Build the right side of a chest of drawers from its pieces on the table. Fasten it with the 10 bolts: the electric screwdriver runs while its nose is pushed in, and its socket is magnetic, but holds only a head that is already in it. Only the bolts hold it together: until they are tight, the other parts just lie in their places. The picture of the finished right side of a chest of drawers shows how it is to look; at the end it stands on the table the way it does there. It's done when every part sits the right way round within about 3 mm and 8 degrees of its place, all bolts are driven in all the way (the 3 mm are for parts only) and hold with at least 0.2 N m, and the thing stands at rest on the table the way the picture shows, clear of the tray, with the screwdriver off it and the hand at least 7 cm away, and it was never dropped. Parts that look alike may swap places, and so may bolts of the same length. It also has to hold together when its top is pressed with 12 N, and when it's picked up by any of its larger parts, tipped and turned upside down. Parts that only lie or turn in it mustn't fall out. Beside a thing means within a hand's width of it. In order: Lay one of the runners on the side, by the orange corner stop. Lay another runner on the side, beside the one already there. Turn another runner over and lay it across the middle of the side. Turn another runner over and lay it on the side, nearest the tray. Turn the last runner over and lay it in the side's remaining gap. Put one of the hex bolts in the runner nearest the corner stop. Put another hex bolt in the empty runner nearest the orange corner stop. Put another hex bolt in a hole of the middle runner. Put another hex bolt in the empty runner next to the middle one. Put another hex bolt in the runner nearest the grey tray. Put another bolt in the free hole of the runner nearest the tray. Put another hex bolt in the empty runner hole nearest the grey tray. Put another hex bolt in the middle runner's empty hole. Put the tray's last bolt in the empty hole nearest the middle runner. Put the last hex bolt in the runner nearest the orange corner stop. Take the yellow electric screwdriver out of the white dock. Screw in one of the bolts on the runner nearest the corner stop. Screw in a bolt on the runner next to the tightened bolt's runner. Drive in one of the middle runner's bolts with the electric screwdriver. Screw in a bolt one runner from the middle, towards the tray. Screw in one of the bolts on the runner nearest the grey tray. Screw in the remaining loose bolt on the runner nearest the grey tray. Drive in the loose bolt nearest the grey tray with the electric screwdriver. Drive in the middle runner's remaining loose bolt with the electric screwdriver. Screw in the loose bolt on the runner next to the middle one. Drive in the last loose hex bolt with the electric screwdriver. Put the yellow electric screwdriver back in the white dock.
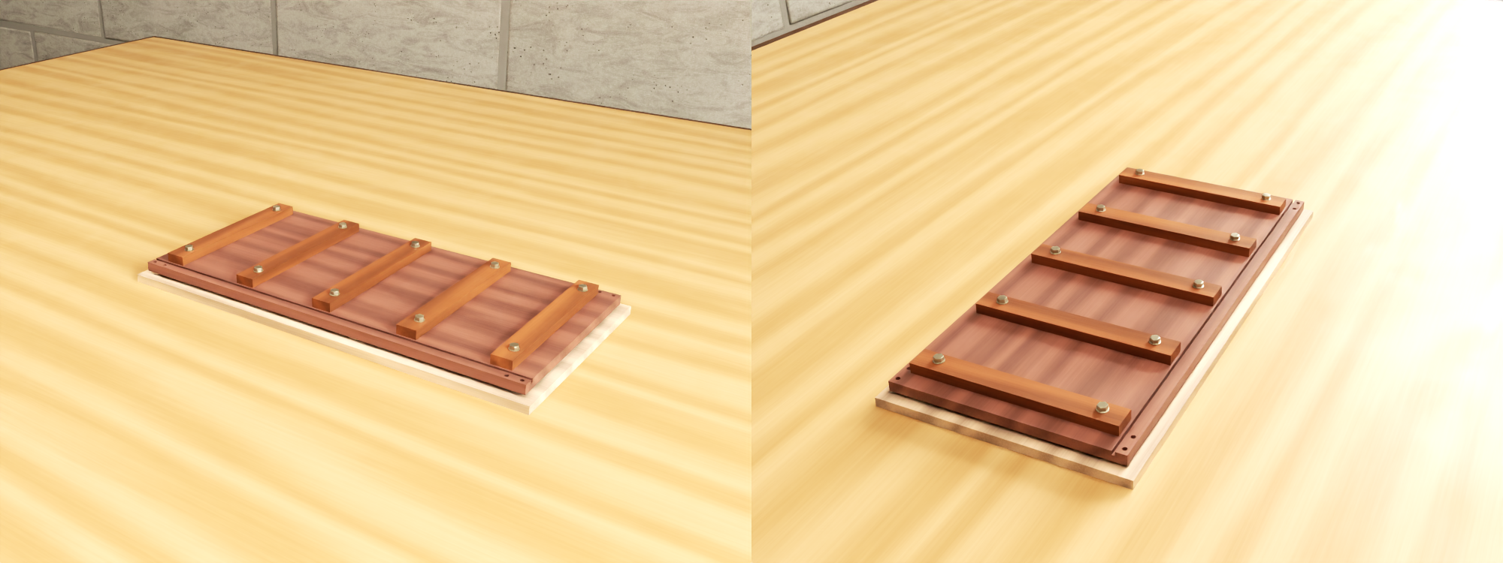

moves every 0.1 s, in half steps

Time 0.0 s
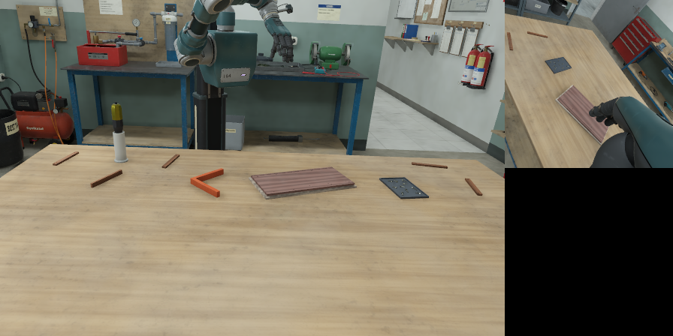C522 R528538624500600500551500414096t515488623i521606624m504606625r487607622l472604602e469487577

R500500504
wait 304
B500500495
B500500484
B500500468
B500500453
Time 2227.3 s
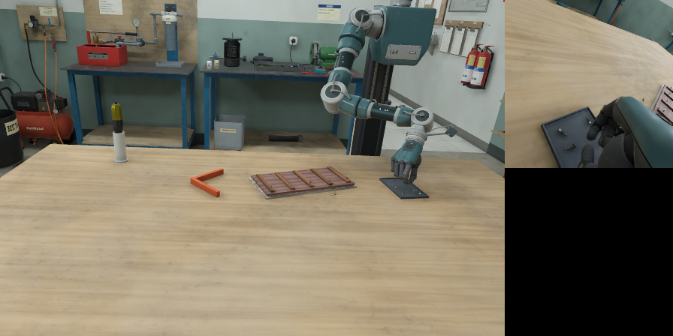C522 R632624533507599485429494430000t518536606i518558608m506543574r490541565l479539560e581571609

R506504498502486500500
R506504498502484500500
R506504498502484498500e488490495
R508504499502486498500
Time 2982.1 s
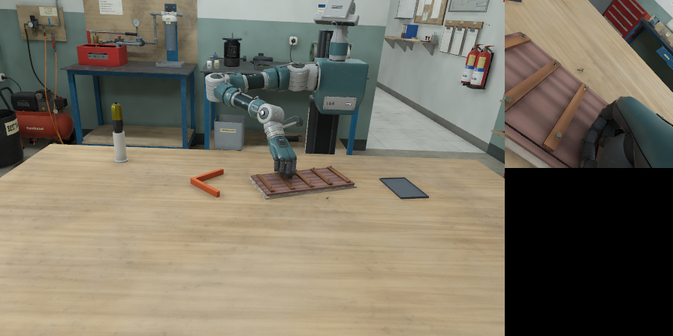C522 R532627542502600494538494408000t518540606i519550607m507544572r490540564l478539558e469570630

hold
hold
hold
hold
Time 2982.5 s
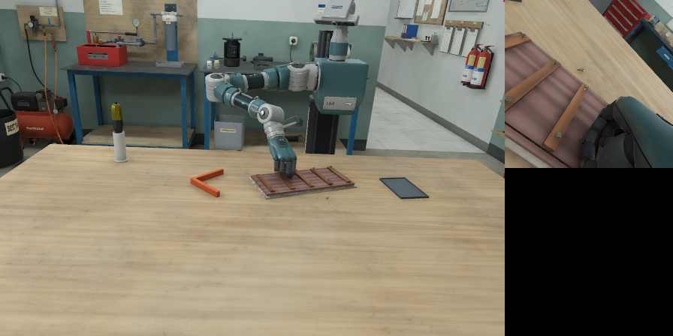C522 R532627542502600494538494408000t518540606i519550607m507544572r490540564l478539558e469570630

hold
hold
hold
hold
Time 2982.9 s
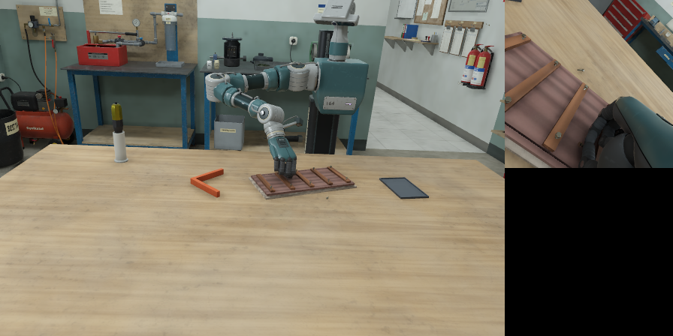C522 R532627542502600494538494408000t518540606i519551607m507544572r490540564l478539558e469570630

hold
hold
hold
hold
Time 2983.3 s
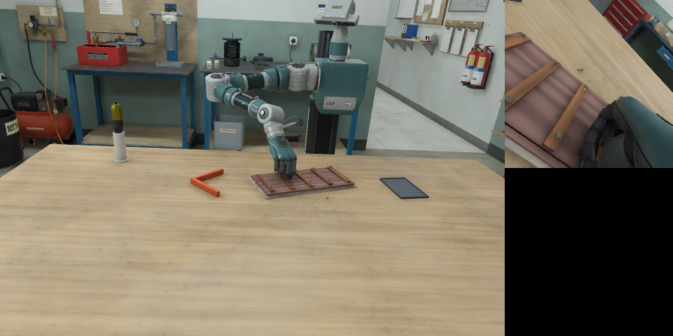C522 R532626541502600494538494408000t518540606i519551607m507544572r490540564l478539558e469570630

hold
hold
hold
hold
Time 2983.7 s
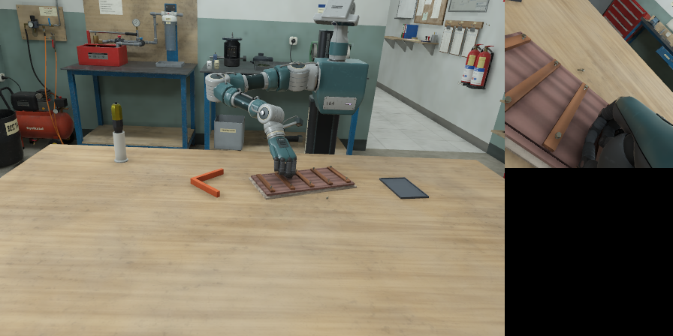C522 R532627542502600494538494408000t518540606i519550607m507544572r490540564l478539558e469570630

hold
hold
hold
hold
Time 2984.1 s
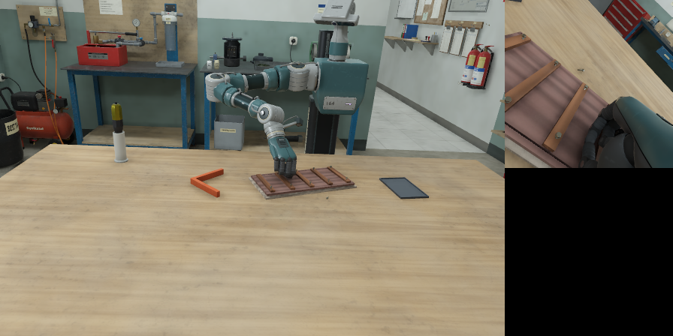C522 R532627542502600494538494408000t518540606i519550607m507544572r490540564l478539558e469570630

hold
hold
hold
hold
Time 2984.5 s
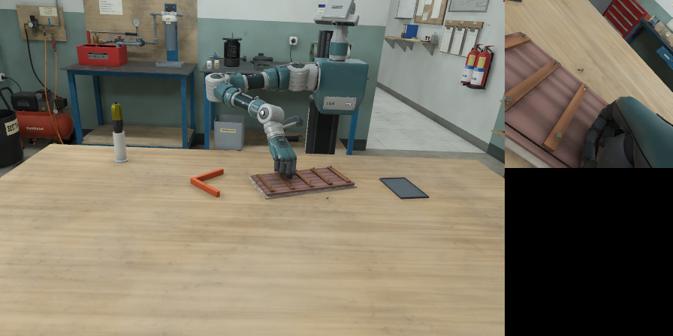C522 R532627542502600494538494408000t518540606i519550607m507544572r490540564l478539558e469570630

hold
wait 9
R502496502
R502492502
R502490502
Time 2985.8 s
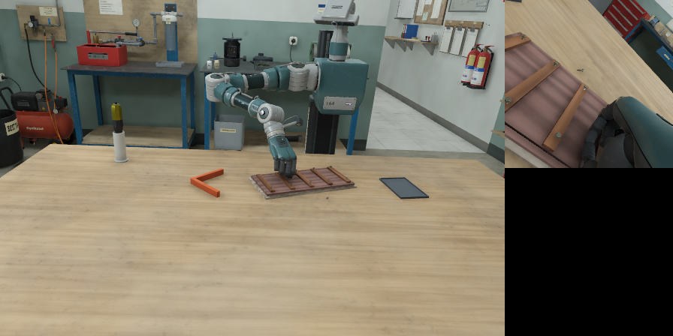C522 R532626542502600494538494408000t518540606i519550607m507544572r490540564l478539558e469569630

R502492502
hold
hold
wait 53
R502494502t501505498i501497498
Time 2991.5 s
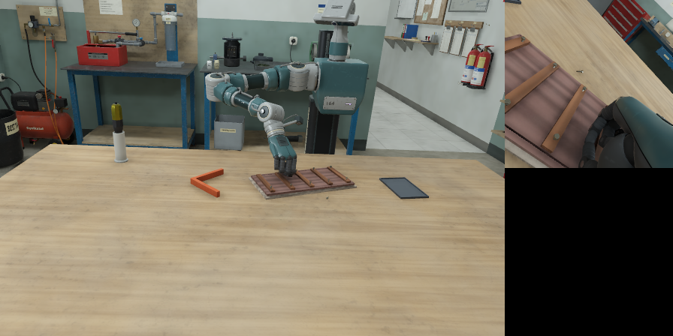C522 R532625542502600494538494408000t518540606i519550607m507544572r490540564l478539558e469569630

R502486502t501512493i502490493m500500498r500501498l501500498
R498478504t501513493
R491474511t501507495i501495496m499500500r500501500l501500500
R481474517t500500499i499503500m500500503r500500502l500500502
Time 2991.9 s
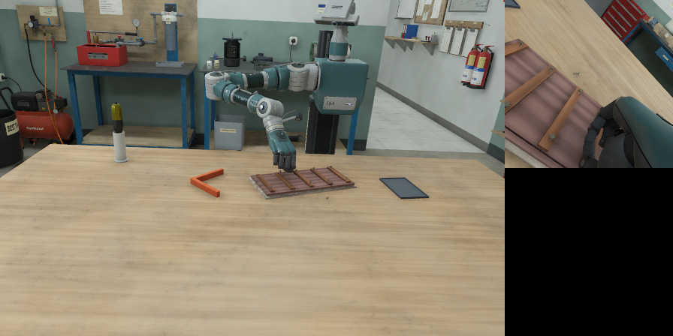C522 R531621543502600494538494408000t518541606i520551607m506544571r490541563l479539557e468568631

R475478522502500500500t500495500i499507501m500500504l499500503
R479484519m500500503r500500502l500500502
R489492511i499505501r500500502
R498496504r500499502
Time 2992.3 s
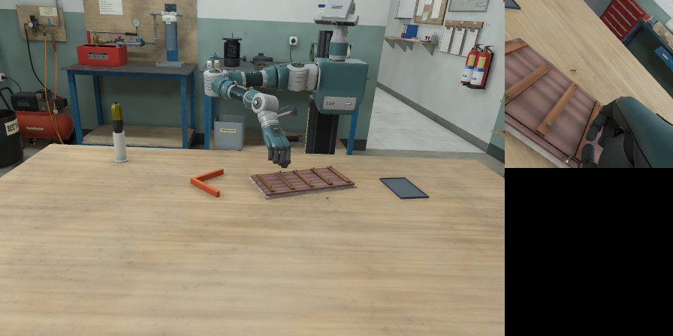C522 R527619546502600495538494408000t518537606i519557608m506544574r490541565l479539559e467566636

hold
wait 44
R502494504496500500500
R501486508492500499500
R497478514488500495500
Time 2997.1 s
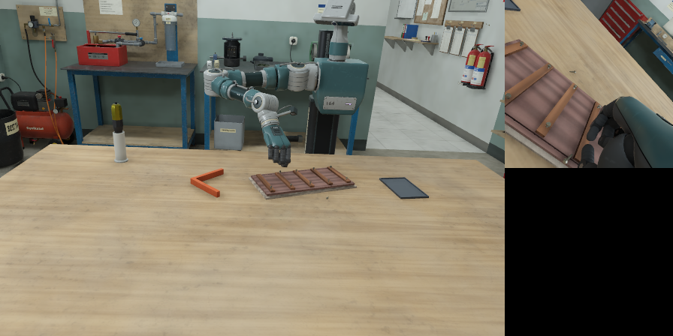C522 R527617546503600492538492408000t518536606i519558608m506544574r490540566l479539559e466566638

R495474516485500493500
R497472516484500495500
R499476514486500495500
R501482510490500497500
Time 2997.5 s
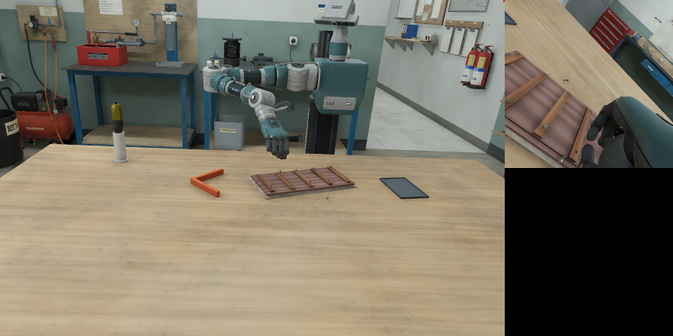C522 R526612548507598482537481409000t518536606i519558608m506544574r490540566l479539559e465564645

hold
hold
hold
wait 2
Ri500499502
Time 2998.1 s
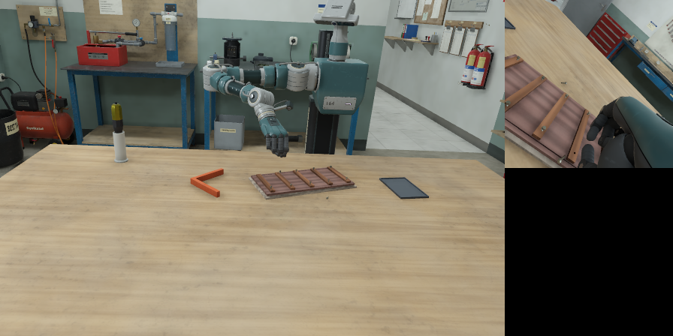C522 R526611549507598480537479409000t518536606i519558608m506544574r490540566l479539559e465563647

Rt500504494i499496508
Rt501506488i499492514
Rt502507480i499492514l499500500
Rt503505481i500493508
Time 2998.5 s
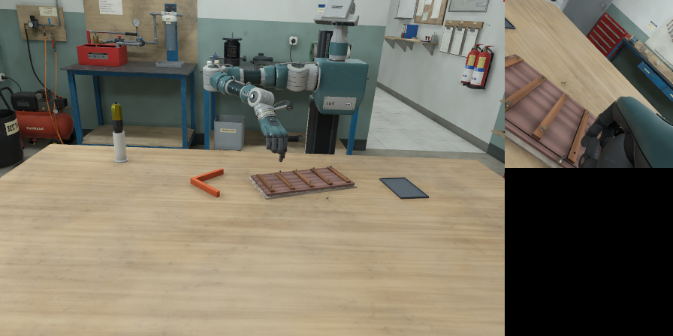C522 R526611549507598480537479409000t519543591i517552625m506544574r490540566l479539559e465563647

Rt502502488
Rt501501494i500496499
Rt500500497i500499500
Rt500500498
R502500502
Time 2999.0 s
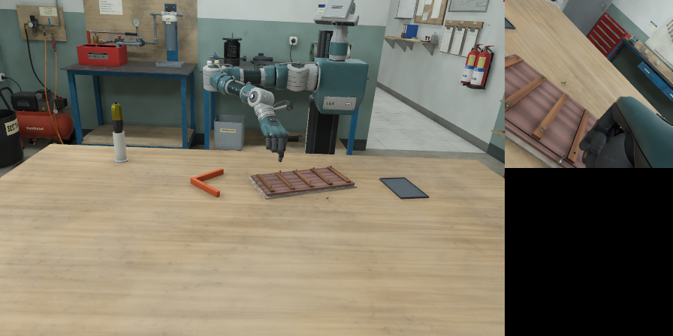C522 R526611549507598480537479409000t521544581i517548625m506544574r490540566l478539559e465563647

R502512502
R502526504
R502534504
R502530504
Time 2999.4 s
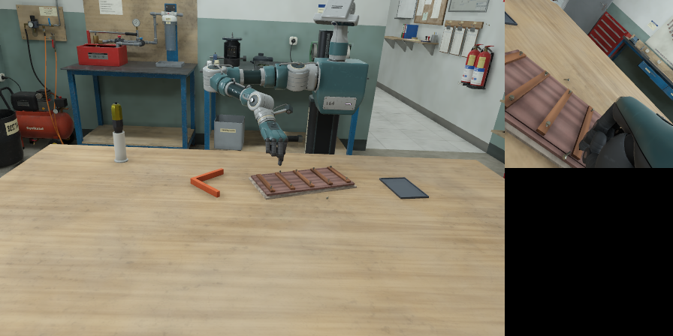C522 R526616549507598480537479409000t521544581i517548625m506544574r490540566l478539559e465564646

R504520502
hold
hold
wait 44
R502500504
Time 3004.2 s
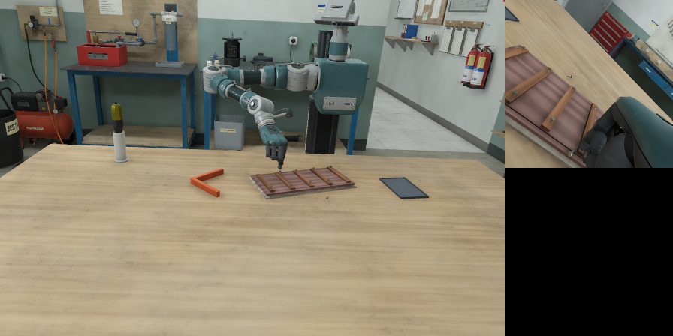C522 R526618549507598480537479409000t521544581i517548625m506544574r490540566l478539559e465564646

R505506508
R507510510
R505510508
R502508506
